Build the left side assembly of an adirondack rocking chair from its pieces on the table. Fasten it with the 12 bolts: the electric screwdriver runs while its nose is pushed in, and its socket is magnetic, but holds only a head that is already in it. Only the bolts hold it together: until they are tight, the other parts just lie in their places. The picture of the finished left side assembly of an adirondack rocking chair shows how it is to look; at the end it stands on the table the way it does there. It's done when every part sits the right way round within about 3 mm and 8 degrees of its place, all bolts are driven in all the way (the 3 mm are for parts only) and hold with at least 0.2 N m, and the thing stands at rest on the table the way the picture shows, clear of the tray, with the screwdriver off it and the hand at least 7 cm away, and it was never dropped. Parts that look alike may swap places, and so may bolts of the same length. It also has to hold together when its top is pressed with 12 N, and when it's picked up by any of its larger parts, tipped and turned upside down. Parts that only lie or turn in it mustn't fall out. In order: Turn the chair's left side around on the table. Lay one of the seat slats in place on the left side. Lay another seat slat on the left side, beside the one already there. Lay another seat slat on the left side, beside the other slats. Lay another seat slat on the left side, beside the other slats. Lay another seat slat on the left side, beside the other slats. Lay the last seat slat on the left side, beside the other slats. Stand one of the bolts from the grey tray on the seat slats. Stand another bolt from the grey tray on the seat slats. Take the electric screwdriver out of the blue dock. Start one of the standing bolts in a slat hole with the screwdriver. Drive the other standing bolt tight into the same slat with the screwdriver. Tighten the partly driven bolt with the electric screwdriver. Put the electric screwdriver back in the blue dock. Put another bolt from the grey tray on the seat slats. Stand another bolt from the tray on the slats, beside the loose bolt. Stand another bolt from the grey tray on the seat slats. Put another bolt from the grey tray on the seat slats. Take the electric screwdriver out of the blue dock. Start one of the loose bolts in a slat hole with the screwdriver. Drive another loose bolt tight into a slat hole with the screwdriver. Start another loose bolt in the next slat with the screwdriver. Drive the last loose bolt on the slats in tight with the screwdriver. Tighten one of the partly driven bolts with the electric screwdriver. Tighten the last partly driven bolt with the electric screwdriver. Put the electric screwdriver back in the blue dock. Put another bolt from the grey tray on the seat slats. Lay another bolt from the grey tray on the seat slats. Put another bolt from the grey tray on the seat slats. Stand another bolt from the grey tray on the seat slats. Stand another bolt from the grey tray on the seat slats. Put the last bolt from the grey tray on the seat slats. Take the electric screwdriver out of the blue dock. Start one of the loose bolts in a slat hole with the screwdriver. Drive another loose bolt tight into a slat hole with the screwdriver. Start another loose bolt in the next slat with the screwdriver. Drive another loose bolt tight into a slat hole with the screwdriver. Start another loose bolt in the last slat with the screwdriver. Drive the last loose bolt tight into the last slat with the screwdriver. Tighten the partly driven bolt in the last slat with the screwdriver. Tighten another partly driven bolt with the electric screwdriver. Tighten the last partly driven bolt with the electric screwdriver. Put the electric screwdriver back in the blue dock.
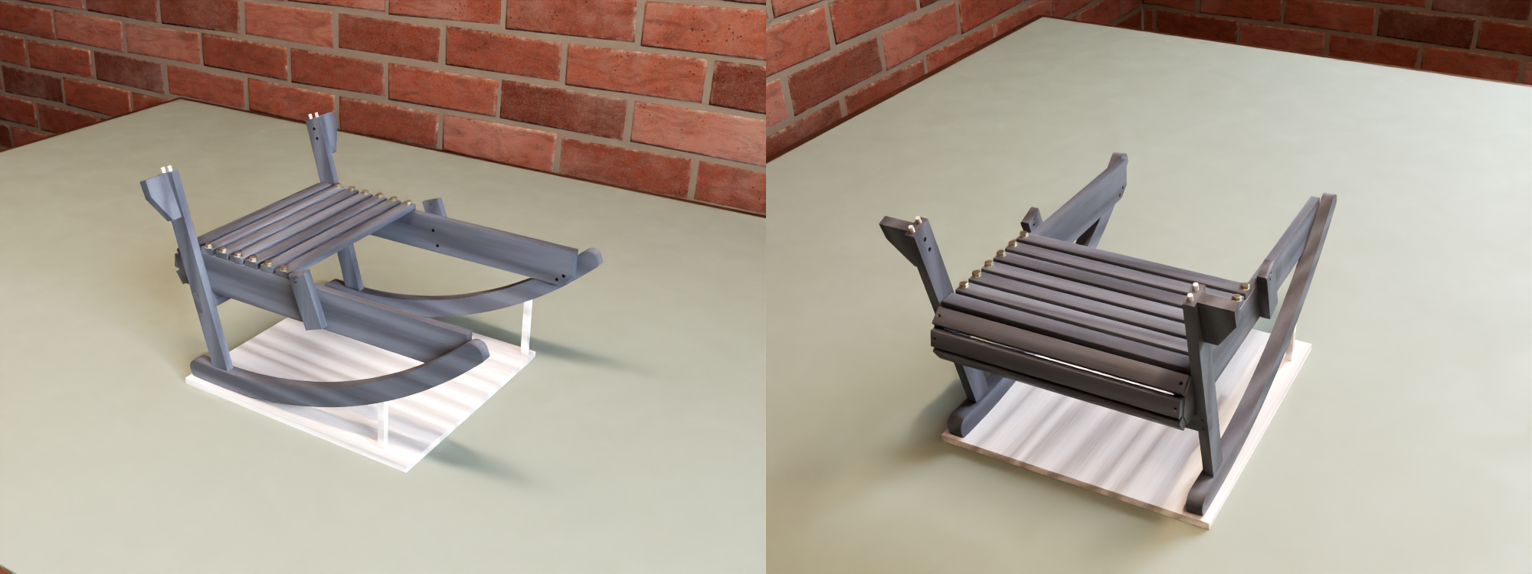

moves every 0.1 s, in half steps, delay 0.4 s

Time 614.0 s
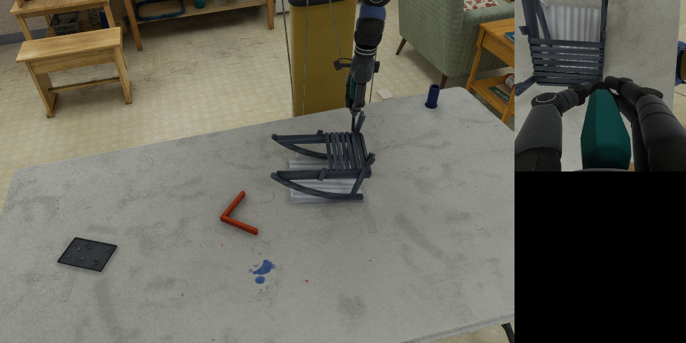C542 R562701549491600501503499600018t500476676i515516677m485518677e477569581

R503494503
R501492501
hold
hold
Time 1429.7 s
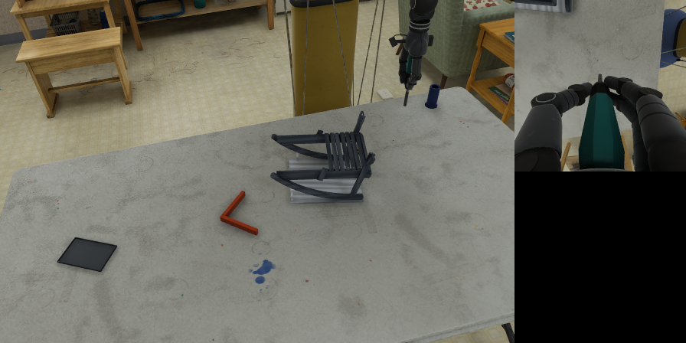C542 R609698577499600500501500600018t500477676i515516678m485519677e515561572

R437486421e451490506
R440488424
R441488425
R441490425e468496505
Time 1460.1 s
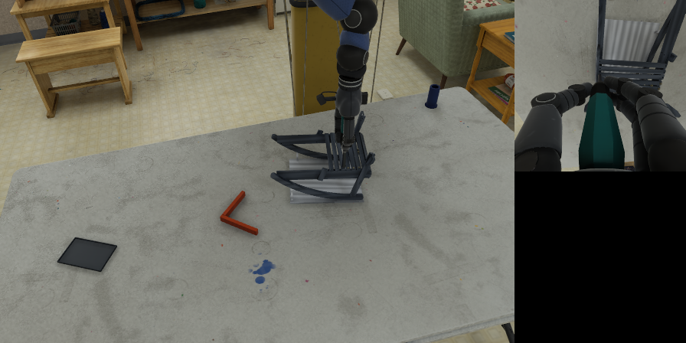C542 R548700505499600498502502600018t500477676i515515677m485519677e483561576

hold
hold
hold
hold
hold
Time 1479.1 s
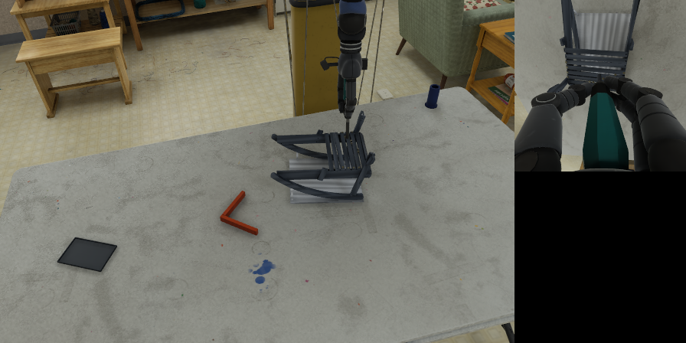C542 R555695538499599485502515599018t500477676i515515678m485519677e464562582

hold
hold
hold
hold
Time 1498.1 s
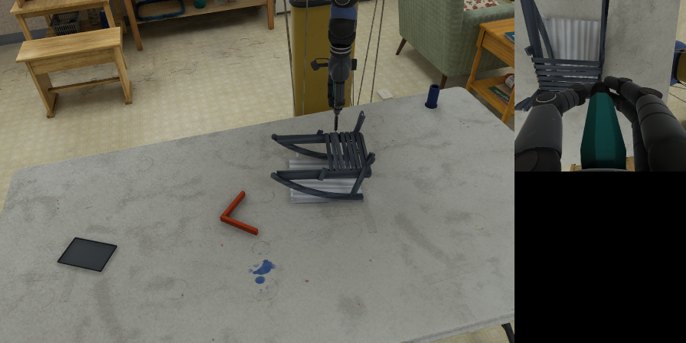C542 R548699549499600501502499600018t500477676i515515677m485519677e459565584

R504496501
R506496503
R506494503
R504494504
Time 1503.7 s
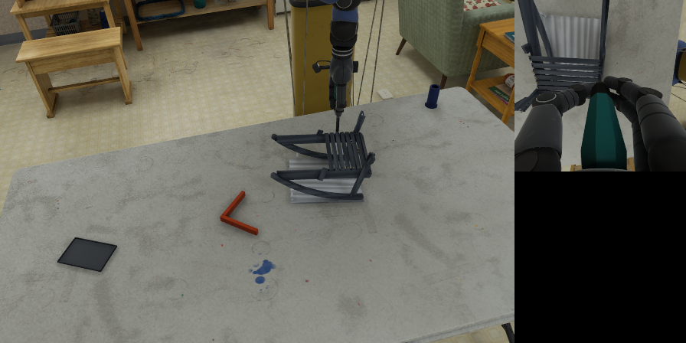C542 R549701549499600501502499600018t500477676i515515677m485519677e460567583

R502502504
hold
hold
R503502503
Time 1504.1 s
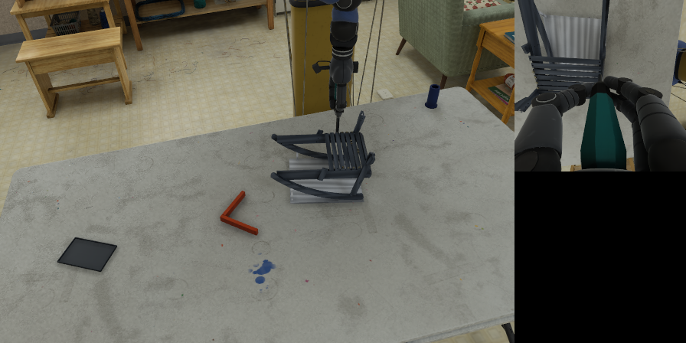C542 R549701549499600501502499600018t500477676i515515677m485519677e460567583

Rm500482493
R500502503
R500502503
hold
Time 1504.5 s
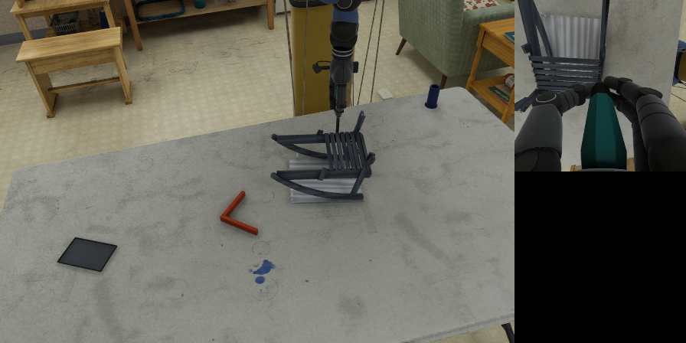C542 R549701549499600501502499600018t500477676i515515677m485519677e460567583

hold
hold
R500502503
hold
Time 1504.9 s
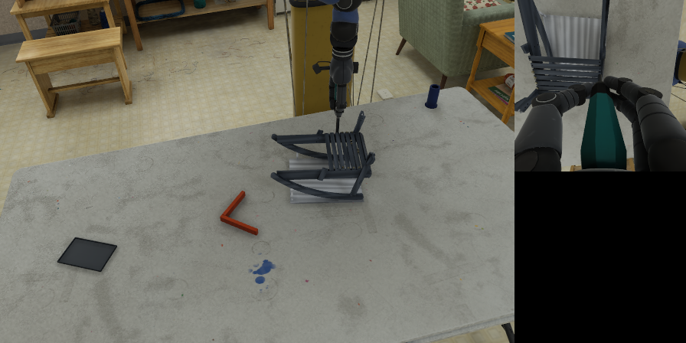C542 R549701549499600501502499600018t500477676i515515677m485519677e460567583

hold
R503502503
hold
hold
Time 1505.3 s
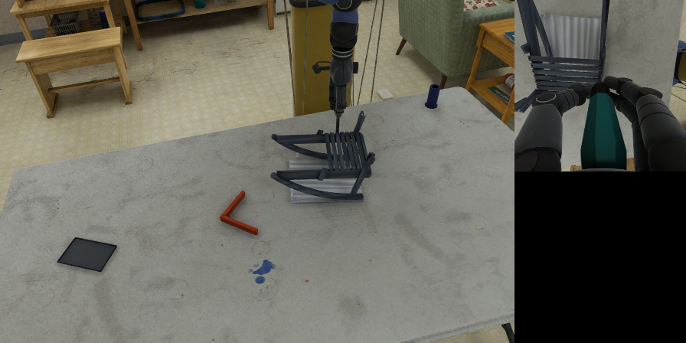C542 R549701549499600501502499600018t500477676i515515677m485519677e460567583

hold
R501502501
hold
R502502504
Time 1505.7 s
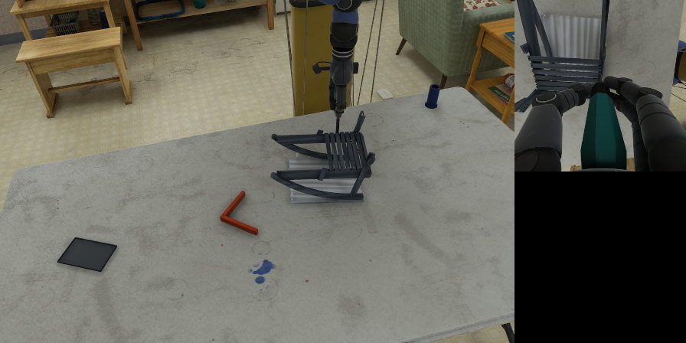C542 R549702549499600501502499600018t500477676i515515677m485519677e460567583

hold
hold
hold
R500502503
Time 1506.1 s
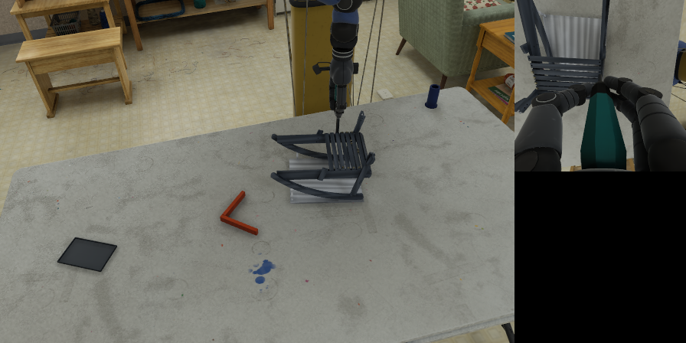C542 R549702549499600501502499600018t500477676i515515677m485519677e461567583

hold
hold
hold
hold
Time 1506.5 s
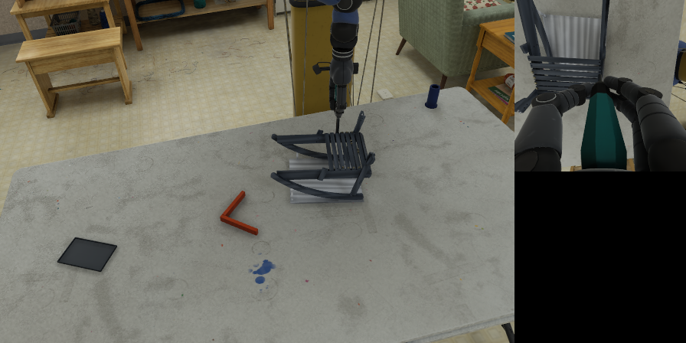C542 R549702549499600501502499600018t500477676i515515677m485519677e461567583

R503502503
hold
R500502503
hold
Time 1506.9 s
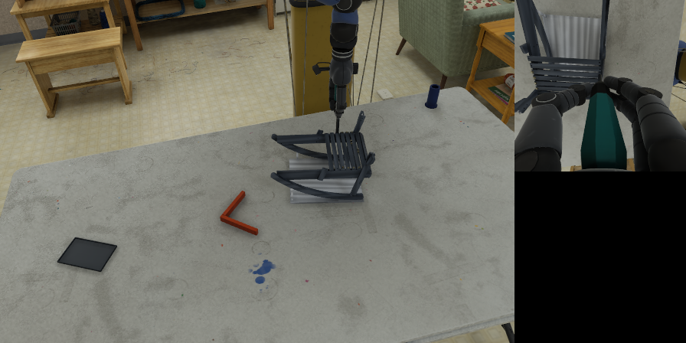C542 R549702549499600501502499600018t500477676i515515677m485519677e460567583

hold
hold
hold
hold
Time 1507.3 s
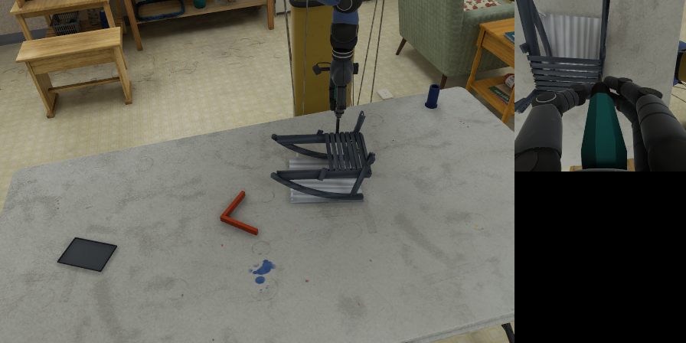C542 R549702549499600501502499600018t500477676i515515677m485519677e461567583

hold
hold
hold
hold
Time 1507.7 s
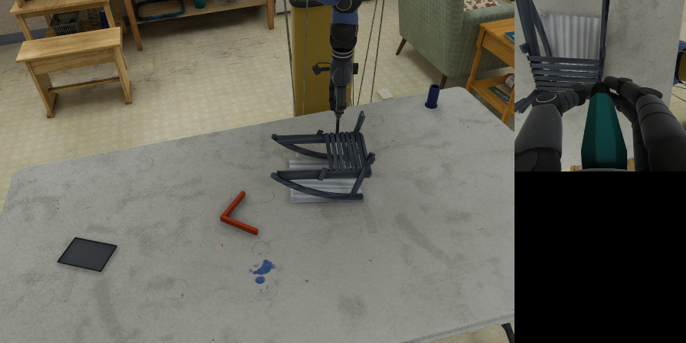C542 R549702549499600501502499600018t500477676i515515677m485519677e460568583

hold
hold
hold
hold
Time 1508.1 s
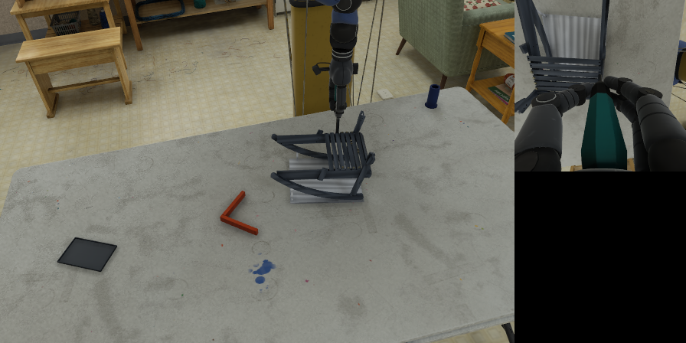C542 R549702549499600501502499600018t500477676i515515677m485519677e460568583

hold
hold
hold
hold
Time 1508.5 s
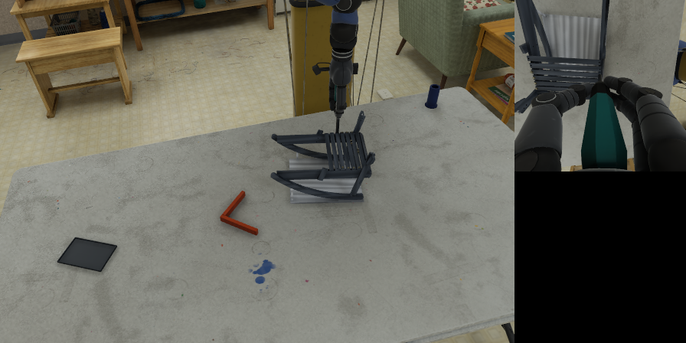C542 R549702549499600501502499600018t500477676i515515677m485519677e460568583

hold
hold
hold
hold
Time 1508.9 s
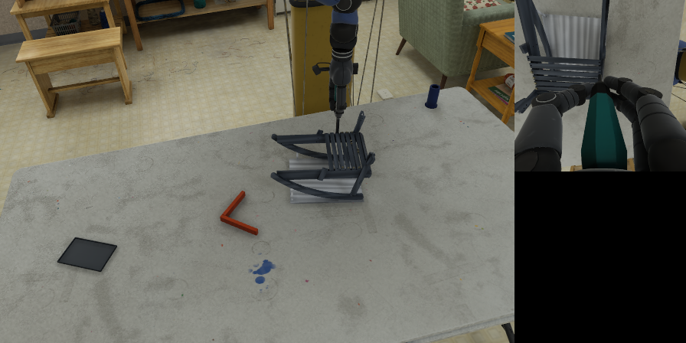C542 R549702549499600501502499600018t500477676i515515677m485519677e460568583

hold
R500500503
R501496501501500501500
R500496489513500501500
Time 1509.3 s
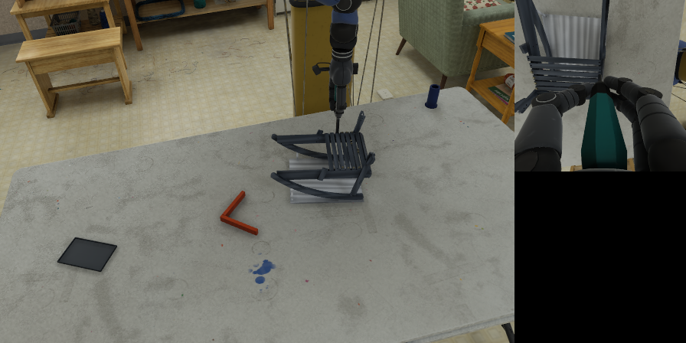C542 R549702549499600501502499600018t500477676i515515677m485519677e460568583

R501498473530500501500e546506483
R500502465538500500500
R505504463540500502500
R502508466540500502500e607512469
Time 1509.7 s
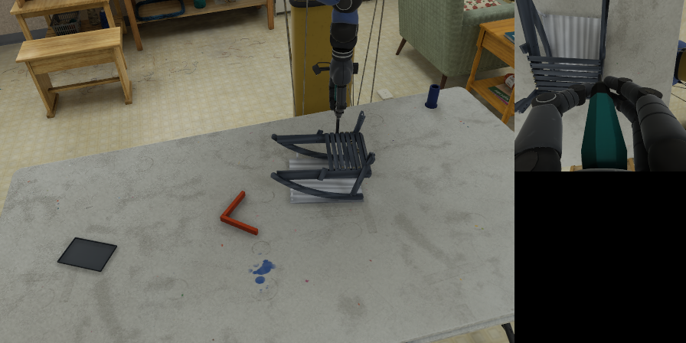C542 R549702549499600502502498600018t500477676i515515677m485519677e460567583

R502510466538500500500e628508470
R501510470534500502500
R499510477528500502500
R500512483526500502500
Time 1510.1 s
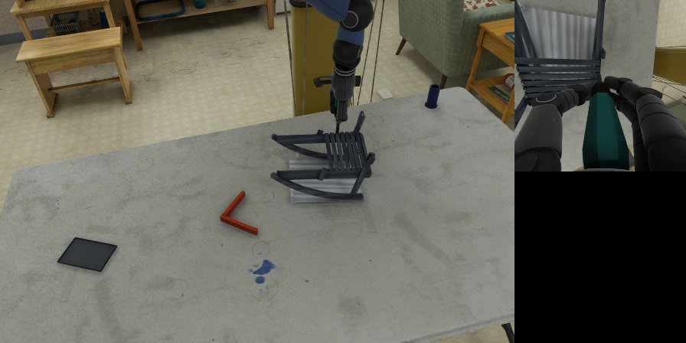C542 R549703542500595530502470595018t500477676i515515678m485519677e473569578

R503504489516500501500e602534494
R504498498
R500492506e523496499
hold
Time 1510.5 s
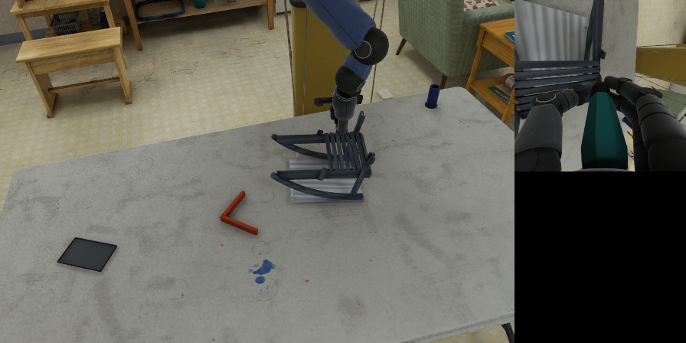C542 R548705536500585553501447585018t500477676i515515678m485519677e498573573

R502492507m500483493
hold
hold
hold
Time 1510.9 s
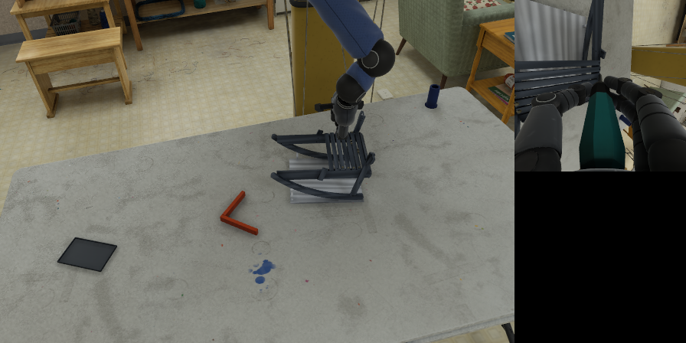C542 R549706535500582557501443582018t500477676i515515677m485519677e509575572

hold
hold
hold
hold
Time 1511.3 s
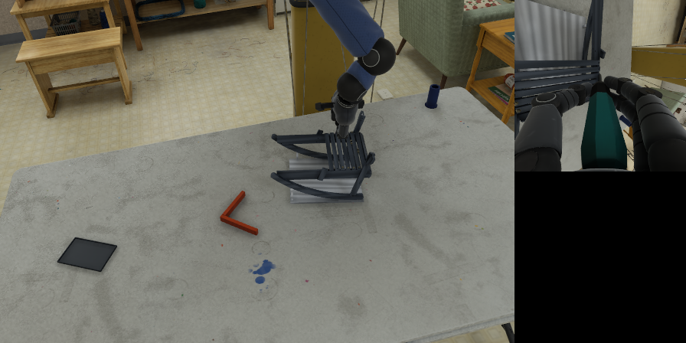C542 R549705535500582557501443582018t500477676i515515677m485519677e509575572

hold
hold
hold
hold
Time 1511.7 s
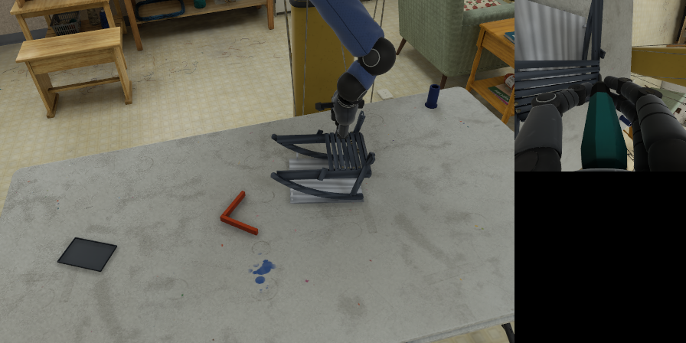C542 R549705535500582557501443582018t500477676i515515677m485519677e509574572

hold
hold
hold
hold
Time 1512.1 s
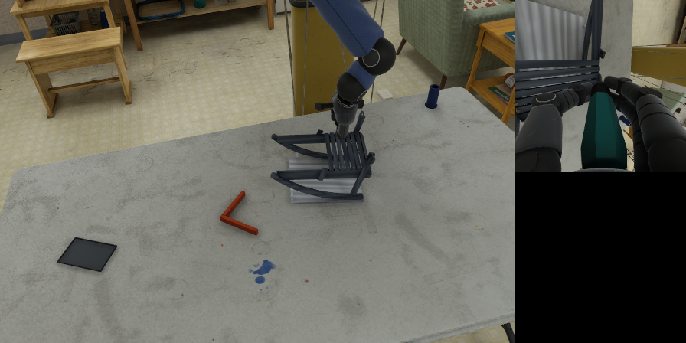C542 R549705535500582557501443582018t500477676i515515677m485519677e509574572

hold
hold
hold
hold
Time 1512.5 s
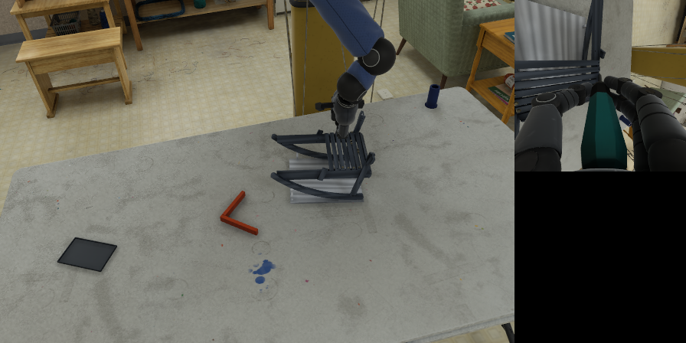C542 R549705535500582557501443582018t500477676i515515677m485519677e509575572

hold
hold
hold
hold
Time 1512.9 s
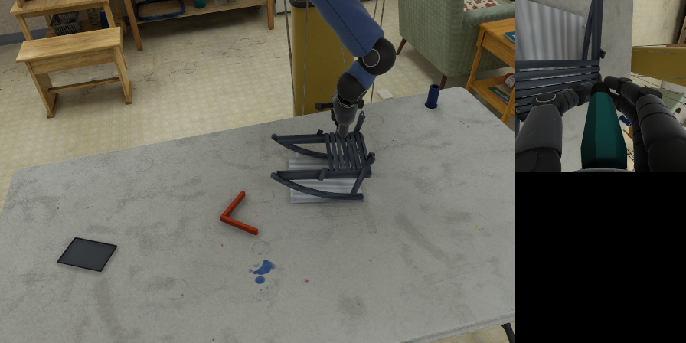C542 R549705535500582557501443582018t500477676i515515677m485519677e509575572

hold
hold
hold
hold
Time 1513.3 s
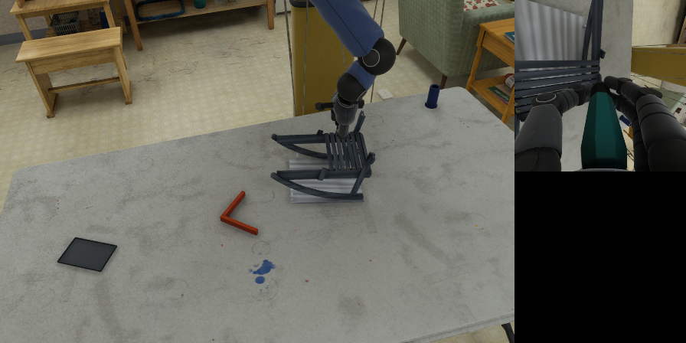C542 R549705535500582557501443582018t500477676i515515677m485519677e509575572

hold
hold
hold
hold
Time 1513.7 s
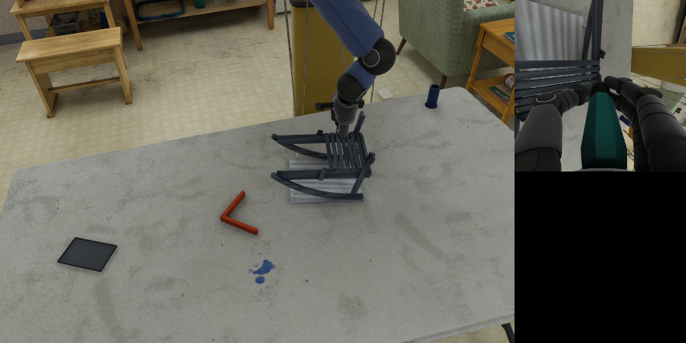C542 R549705535500582557501443582018t500477676i515515677m485519677e509575572

hold
hold
hold
Rm500483494
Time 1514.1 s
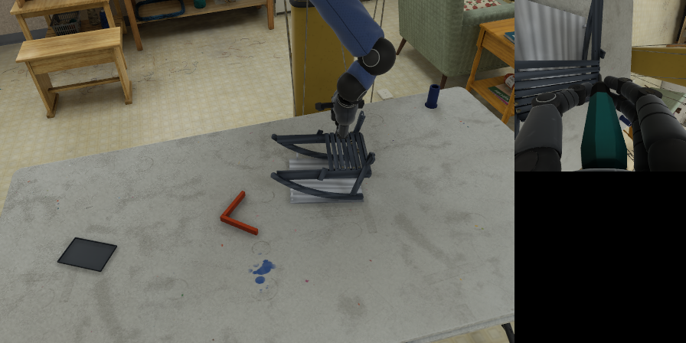C542 R549705535500582557501443582018t500477676i515515677m485519677e509575572

hold
hold
hold
hold
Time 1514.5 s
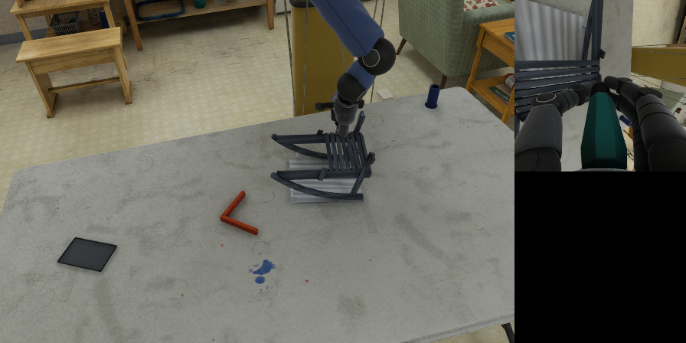C542 R549705535500582557501443582018t500477676i515515677m485519677e509575572

hold
hold
hold
hold
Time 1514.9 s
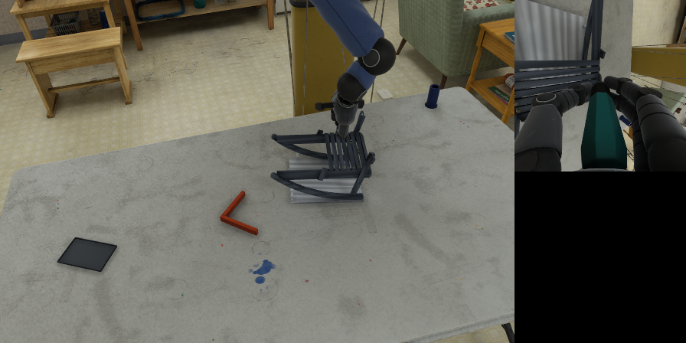C542 R549705535500582557501443582018t500477676i515515677m485519677e509575572

hold
hold
hold
hold
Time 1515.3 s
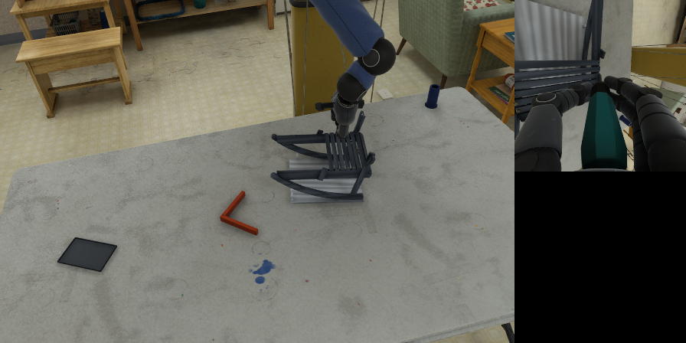C542 R549705535500582557501443582018t500477676i515515677m485519677e509575572

hold
hold
hold
R500494503e523500499
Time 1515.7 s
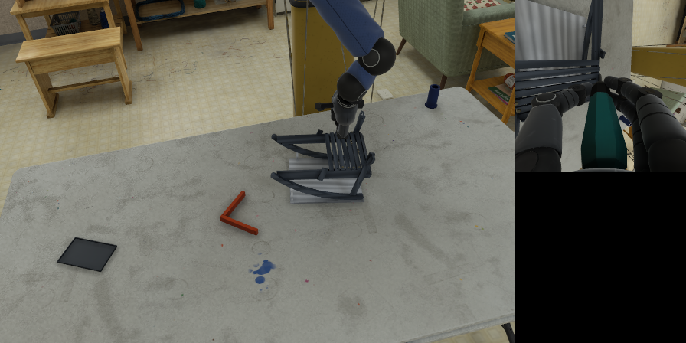C542 R549705535500582557501443582018t500477676i515515677m485519677e509575572

R500492503
R503486503496500502500e513488498
R506484500493500502500
R510480495487500499500
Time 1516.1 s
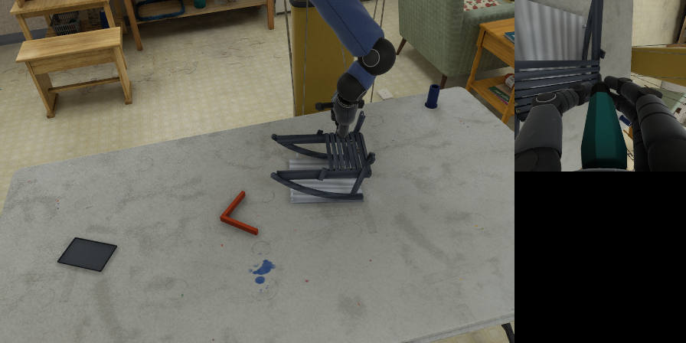C542 R549705535500582557501443582018t500477676i515515677m485519677e509575572

R515480495482500499500
R519474488475500501500
R527474487470500499500
R531476485466500498500
